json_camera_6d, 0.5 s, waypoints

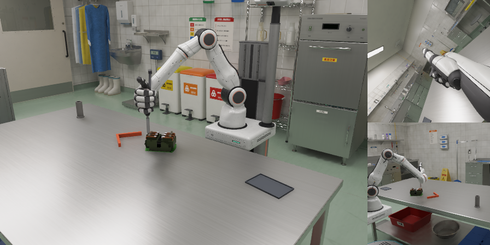R -96 -114 1320, 73 13 -67, -69 18 -71, 0, tips 94 135 113, 32 66 101, 7 66 99, -17 62 94, -41 64 92. Base. Camera 598, -1 -95 -33
{"arm": {"position": [-0.096, -0.114, 1.320], "rotation": [-0.029, -0.975, -0.219, -0.686, 0.179, -0.705], "gripper": 0.000, "thumb": [0.094, 0.135, 0.113], "index": [0.032, 0.066, 0.101], "middle": [0.007, 0.066, 0.099], "ring": [-0.017, 0.062, 0.094], "little": [-0.041, 0.064, 0.092]}, "base": [0.000, 0.000, 0.000]}

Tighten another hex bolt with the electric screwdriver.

{"arm": {"position": [-0.093, -0.111, 1.324], "rotation": [-0.024, -0.974, -0.225, -0.685, 0.180, -0.706], "gripper": 0.000, "thumb": [0.092, 0.136, 0.113], "index": [0.032, 0.067, 0.099], "middle": [0.007, 0.066, 0.097], "ring": [-0.017, 0.063, 0.092], "little": [-0.041, 0.064, 0.091]}, "base": [0.000, 0.000, 0.000]}
